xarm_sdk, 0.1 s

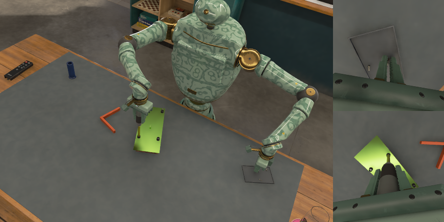R 582 -78 970, -1 0 -100, 0 -100 0, 33. L 372 503 782, 0 0 -100, -100 -5 0, 8. Base. Camera 1310 405 1930, -63 -30 -71, -51 85 9
right.set_servo_cartesian([582.0, -77.8, 970.4, 180.0, 0.6, -0.2])
right.set_gripper_position(255)
left.set_servo_cartesian([371.9, 503.4, 781.9, -179.9, 0.0, -86.9])
left.set_gripper_position(61)
base.move(0.0, 0.0, 0.0)

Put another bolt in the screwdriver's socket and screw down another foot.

right.set_servo_cartesian([582.0, -78.1, 964.9, 180.0, 0.9, -0.2])
right.set_gripper_position(181)
left.set_servo_cartesian([372.2, 502.9, 777.3, -179.9, 0.1, -86.9])
left.set_gripper_position(69)
